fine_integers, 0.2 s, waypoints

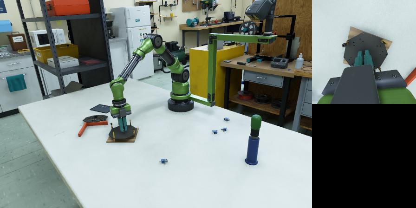R 466 54 48, 2 8 -100, 97 -25 0, 8. Camera 946 965 590, -56 -73 -38, -77 63 -6
46564,5390,4764,-24470,-18856,-1009,824

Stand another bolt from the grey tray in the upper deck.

46564,5390,4765,-24471,-18853,-1010,523
